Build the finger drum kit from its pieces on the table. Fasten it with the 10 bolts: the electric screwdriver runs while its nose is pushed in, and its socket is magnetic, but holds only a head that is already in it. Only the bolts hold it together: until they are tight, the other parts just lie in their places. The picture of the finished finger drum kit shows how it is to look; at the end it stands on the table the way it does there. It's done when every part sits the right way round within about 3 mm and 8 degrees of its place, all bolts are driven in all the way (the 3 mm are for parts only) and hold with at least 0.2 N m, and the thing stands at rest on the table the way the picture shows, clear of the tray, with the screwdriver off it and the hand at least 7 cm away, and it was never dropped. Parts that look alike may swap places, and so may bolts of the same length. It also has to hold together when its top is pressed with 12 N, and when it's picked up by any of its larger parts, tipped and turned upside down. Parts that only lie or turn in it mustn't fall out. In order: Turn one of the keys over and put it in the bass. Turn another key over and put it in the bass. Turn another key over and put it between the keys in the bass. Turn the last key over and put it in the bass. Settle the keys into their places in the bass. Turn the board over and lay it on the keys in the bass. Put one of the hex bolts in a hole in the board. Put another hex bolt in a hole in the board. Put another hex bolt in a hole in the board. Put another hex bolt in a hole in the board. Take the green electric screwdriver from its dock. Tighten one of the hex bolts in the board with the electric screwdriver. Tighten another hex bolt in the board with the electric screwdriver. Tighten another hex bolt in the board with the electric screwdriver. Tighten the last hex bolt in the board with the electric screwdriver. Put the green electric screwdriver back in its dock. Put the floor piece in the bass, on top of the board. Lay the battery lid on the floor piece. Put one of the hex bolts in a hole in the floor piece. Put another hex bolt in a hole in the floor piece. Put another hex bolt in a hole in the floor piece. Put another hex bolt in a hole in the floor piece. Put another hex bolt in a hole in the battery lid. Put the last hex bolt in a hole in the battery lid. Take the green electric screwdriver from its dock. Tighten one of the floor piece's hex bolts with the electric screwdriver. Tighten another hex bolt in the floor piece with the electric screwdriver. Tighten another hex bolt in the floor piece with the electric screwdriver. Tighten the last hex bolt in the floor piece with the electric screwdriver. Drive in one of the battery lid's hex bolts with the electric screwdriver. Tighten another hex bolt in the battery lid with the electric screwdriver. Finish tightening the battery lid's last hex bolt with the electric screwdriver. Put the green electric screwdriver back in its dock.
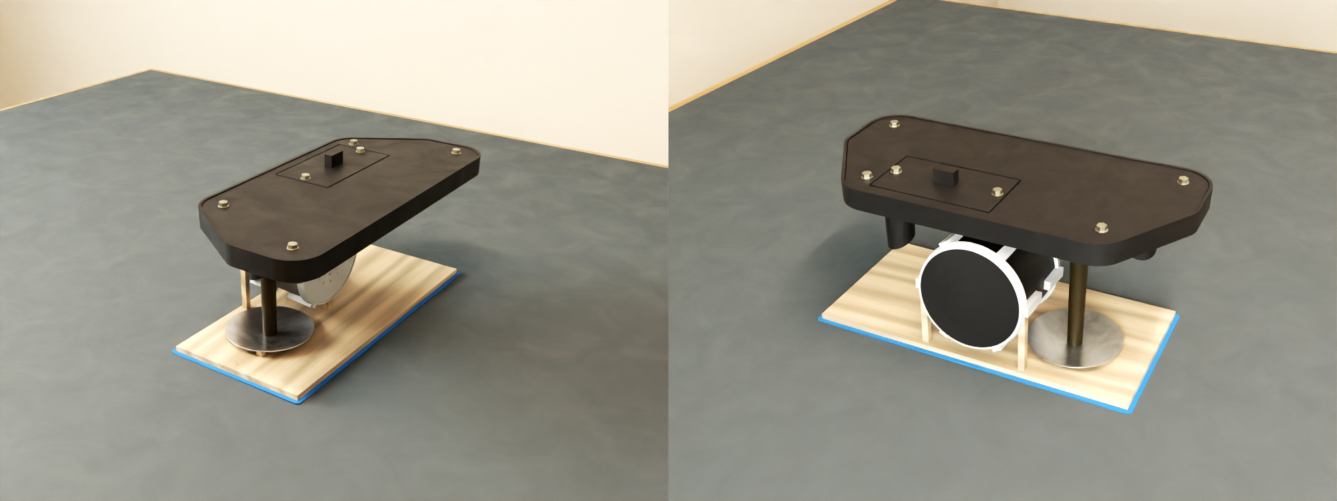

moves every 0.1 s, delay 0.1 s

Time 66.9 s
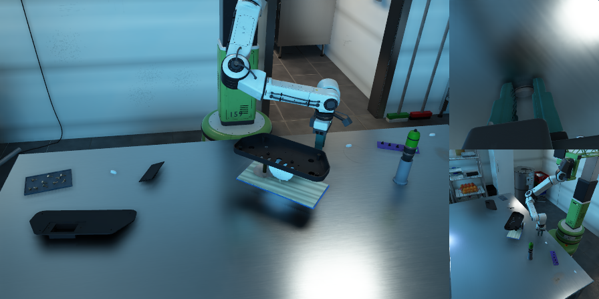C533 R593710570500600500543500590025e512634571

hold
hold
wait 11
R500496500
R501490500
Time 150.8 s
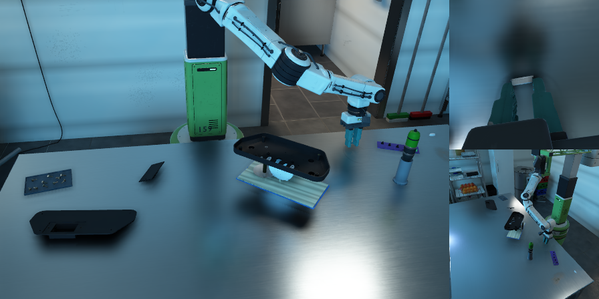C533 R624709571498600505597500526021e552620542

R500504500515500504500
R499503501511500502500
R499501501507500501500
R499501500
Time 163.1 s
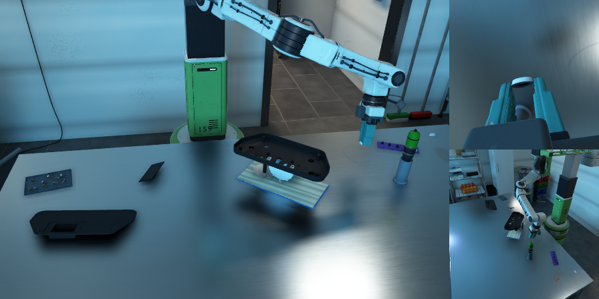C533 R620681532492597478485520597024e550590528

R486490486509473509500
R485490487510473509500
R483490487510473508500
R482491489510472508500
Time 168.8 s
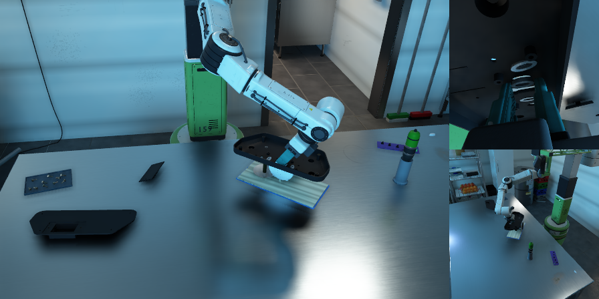C533 R548682507457586528445500416024e501597511

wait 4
R500500500500500500504
hold
hold
hold
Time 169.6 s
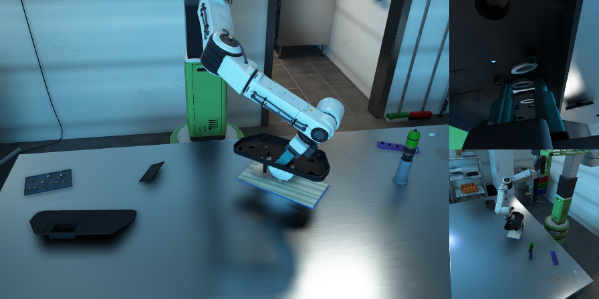C533 R548682507457586528445500416028e501597511

hold
hold
hold
hold
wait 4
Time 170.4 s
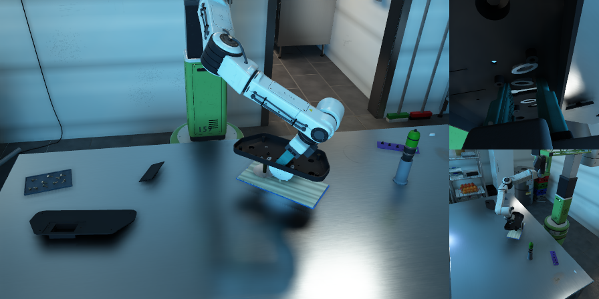C533 R548682507457586528445500416028e501597511

hold
hold
hold
hold
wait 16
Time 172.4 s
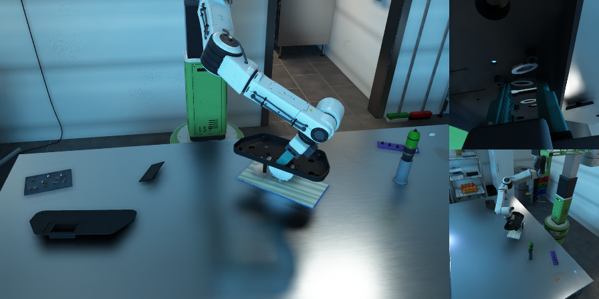C533 R548682507457586528445500416028e501597511

hold
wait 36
R500498500
R500492500
R502485501500500500504
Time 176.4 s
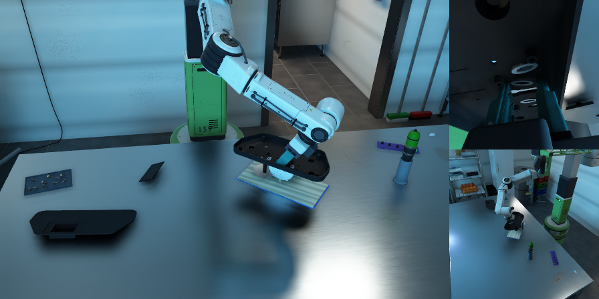C533 R548681506457586528445500416028e501596511

R507480502500501500500
R515478504501503500508
R530479507502505500500
R543482510504508501515
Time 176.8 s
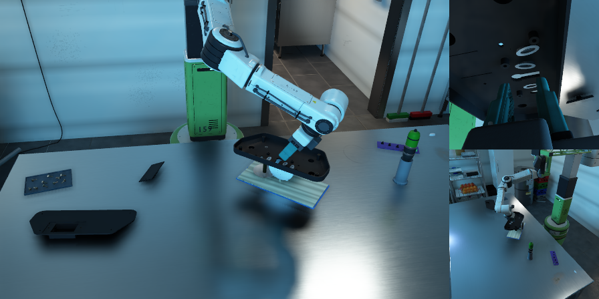C533 R553673507458586530443501418031e505592511

R551484513505510501500
R552484515505512502507
R551483519506513502500
R549482523507515503508
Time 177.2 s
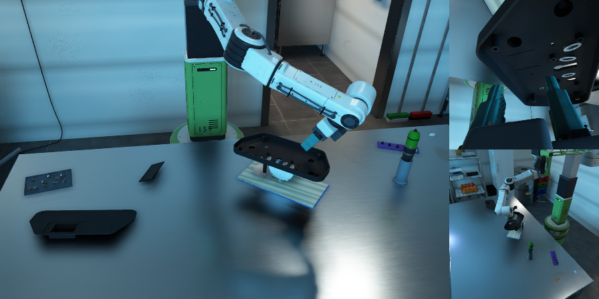C533 R574666513462582542431505428050e524595515

R546482529508517504500
R542484537509518504500
R535486545510518505500
R527489551511517506500
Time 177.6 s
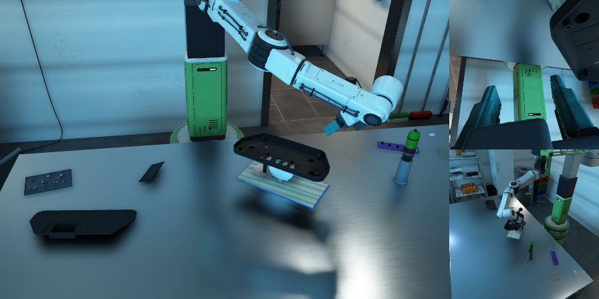C533 R593659527470574560415508448058e535599521

R518491555510516506500
R509493557509515506505
R502495557509513505500
R498497557509511505500
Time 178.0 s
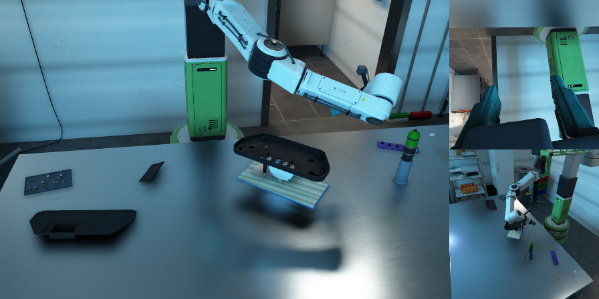C533 R600655550479562576405505469058e530607521

R495498554508510504500e479521500
R494499549506508504497
R493500540505506503500
R494501531504504502500
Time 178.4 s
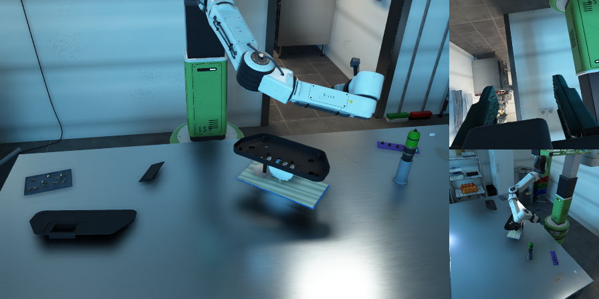C533 R598655572485553584402501482063e523615522

R496501520502503501507
R497502513
R499502506
R499501501501500500500
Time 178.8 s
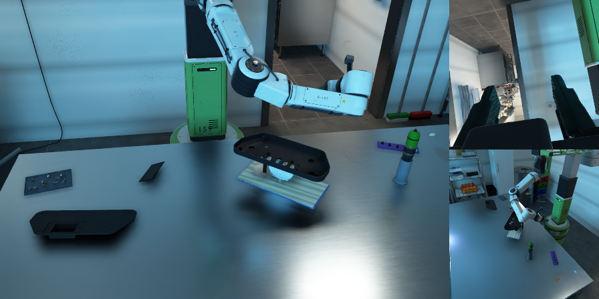C533 R596655580488551585401500486060e521618523

R500500500
hold
hold
hold
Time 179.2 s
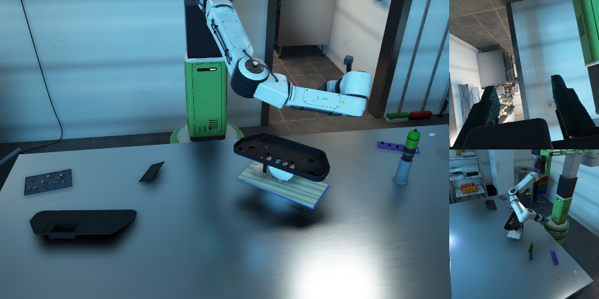C533 R596656580488550586401500486060e521618523

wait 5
B500503500
B500508500
B500514500
B500520500
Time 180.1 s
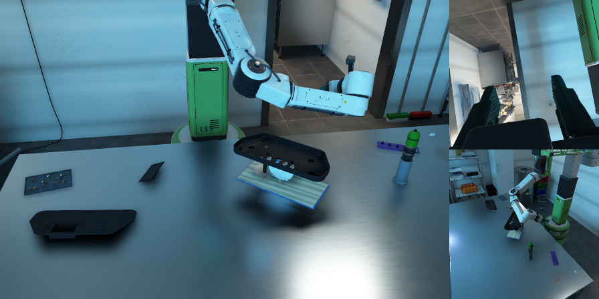C533 R601655581488550586401500486060e525618523

B500527500
B500532500
B500537500
B500542500
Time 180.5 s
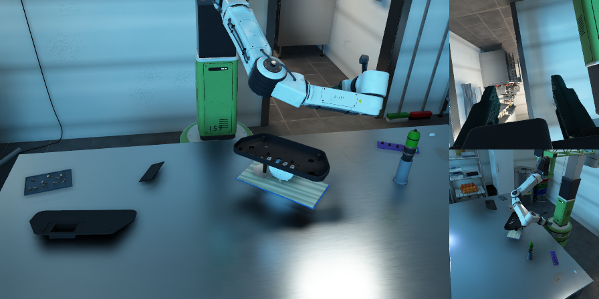C533 R613655582488550586401500486060e538618525

B500547500
B501551501
B501553501
B500555500
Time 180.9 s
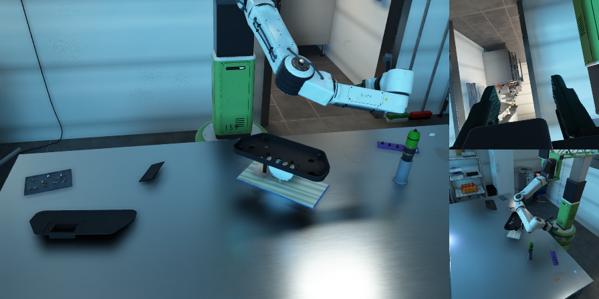C533 R638656586488550586401500486060e560618528

B500557500
B500559501
B500559500
B500558500
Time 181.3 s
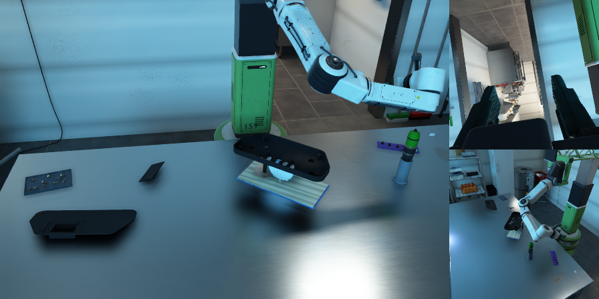C533 R664655589488550586401500486060e586618531

B500557501
B500555500
B500553500
B500549500
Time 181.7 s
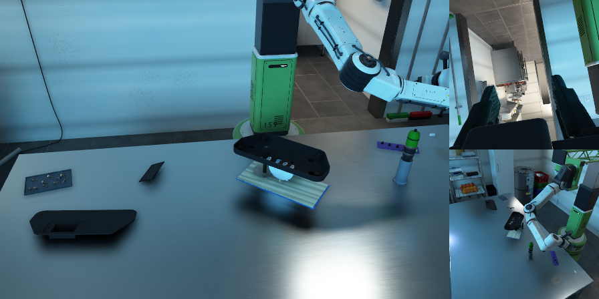C533 R688656593487550586401500485060e610618535

B501545500
B501541501
B500537501
B500531500
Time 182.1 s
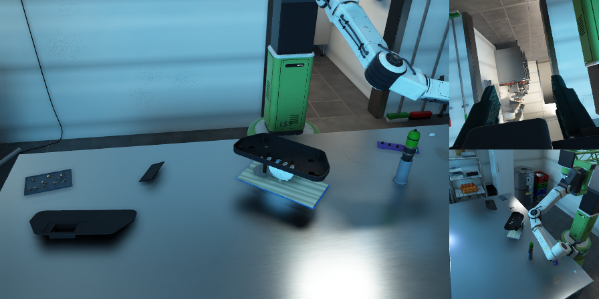C533 R703656595487550586401500485060e628618537

B500525500
B500520500
B500513500
B500506500
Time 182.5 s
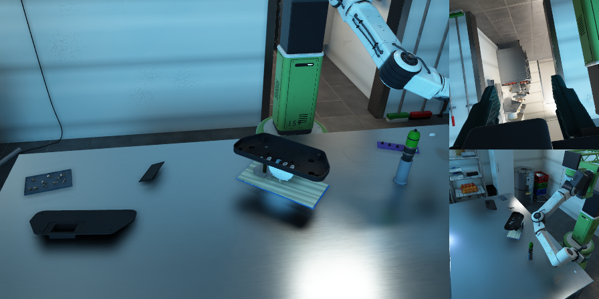C533 R712656596487550586401500485060e637618539

hold
hold
hold
hold
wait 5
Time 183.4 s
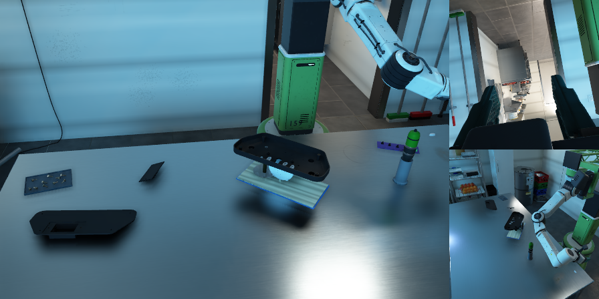C533 R712656596487550586401500485060e637618539

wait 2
R500501500
R500506500
R500513500
R500520500
R500526499
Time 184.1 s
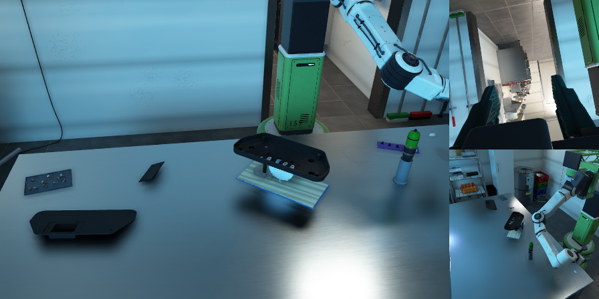C533 R712659596487550586401500485060e638620540

R500534499
R500541499
R500546499
R500548498
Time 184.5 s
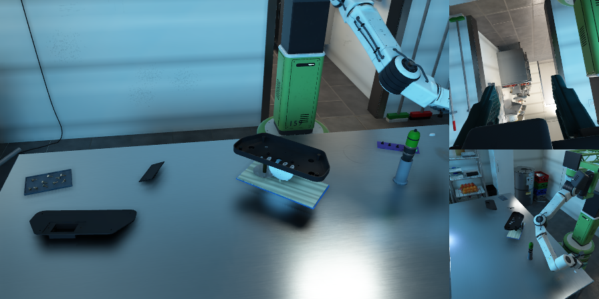C533 R712675596487550586401500485060e640627545

R500546499
R500541499
R500535499
R500528499499501500500
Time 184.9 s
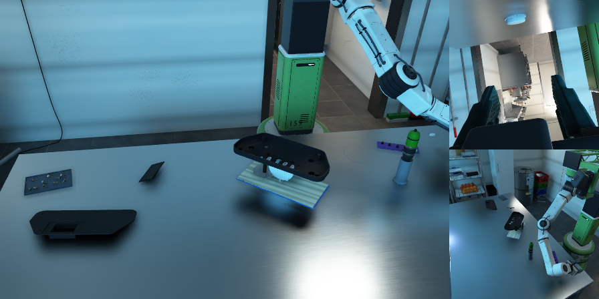C533 R712695595487549586401500485060e644634552

R500520500
R500512500
R500506500
hold
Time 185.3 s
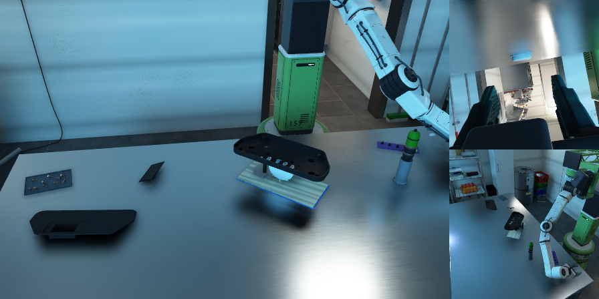C533 R712701595488550586401500486060e646636554

hold
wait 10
R500500500500500500497
R499503502
R498507506500501500500
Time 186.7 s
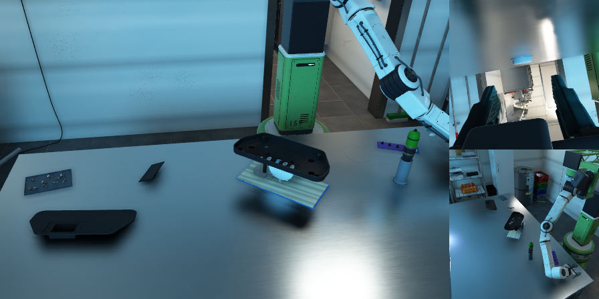C533 R712701595488550586401500486060e646636555

R497510507
R498510506500501500497
R499509503500501500497
R499508502500501500497
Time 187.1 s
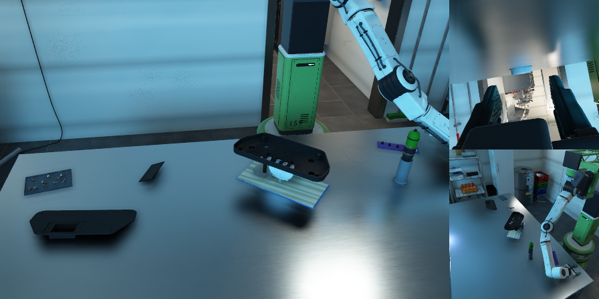C533 R711706597489550586401500487054e645638556

R500505500500500500497
R500502500500500500497
R500500500500500500497
R500500500500500500497
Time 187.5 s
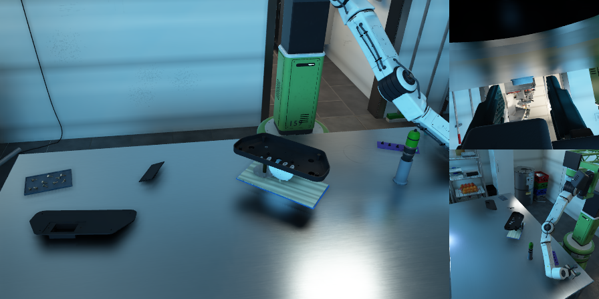C533 R711707598489550586401500488048e645639557

R500499500500500500497
R500499500500500500497
R500500500500500500497
R500500500500500500497
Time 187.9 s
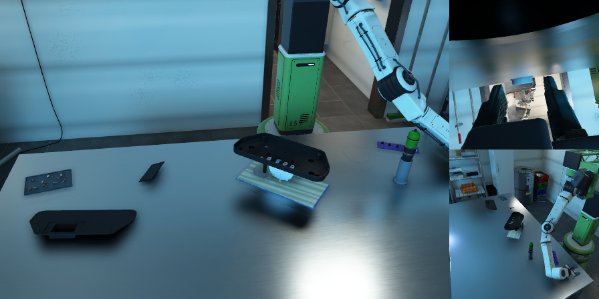C533 R711707598489550586401500488042e646639557

R500500500500500500497
R500500500500500500497
R500499500500500500497
R500499500500500500497
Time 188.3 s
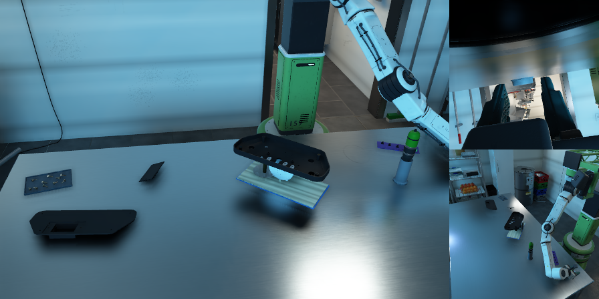C533 R711707598489550586401500488036e646639557

R500500500500500500497
R500500500500500500497
R499500500500500500497
R499499500500500500497
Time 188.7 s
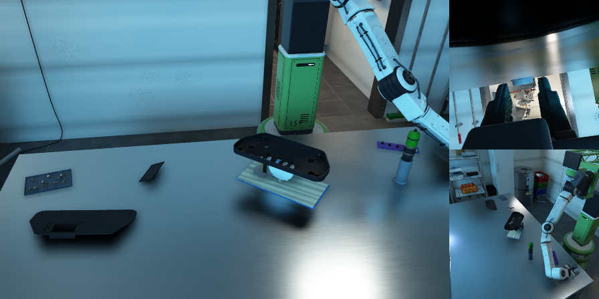C533 R711707597489550586401500488030e646639557

R500499501500500500497
R500500501499500500497
R500500500500500499497
R500500499500500500497
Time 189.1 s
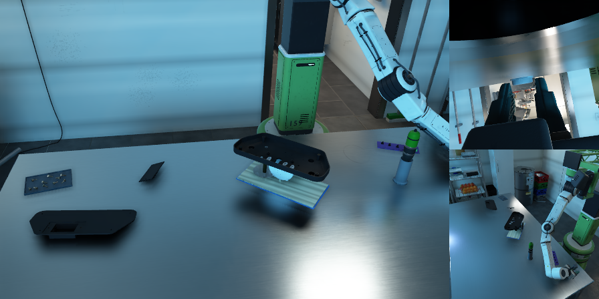C533 R711707598489550586401500488024e645639557

R500500500500500500497
R500499501500500500497
R500499500500500500497
R500500500
